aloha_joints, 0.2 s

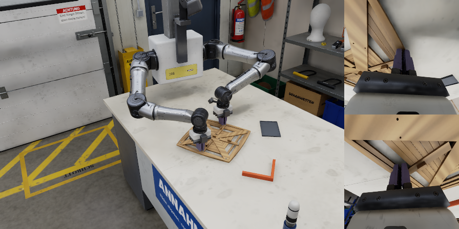R joints 73 23 -81 78 -106 89 50, 600 -107 25, 0 0 -100, -7 100 0, 5. L joints 92 31 -112 115 82 -70 -91, 435 105 25, 0 0 -100, -7 100 0, 5. Torso joints 216. Base. Camera 1651 -568 896, -82 26 -51, 33 94 -6
[1.607, 0.549, -1.963, 2.006, 1.436, -1.220, -1.594, 0.05, 1.269, 0.398, -1.407, 1.355, -1.853, 1.554, 0.866, 0.05, 0.216, 0.000, 0.000, 0.000]

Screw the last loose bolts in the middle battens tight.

[1.608, 0.552, -1.966, 2.008, 1.435, -1.218, -1.687, 0.06, 1.262, 0.397, -1.398, 1.358, -1.859, 1.552, 0.959, 0.06, 0.217, 0.000, 0.000, 0.000]
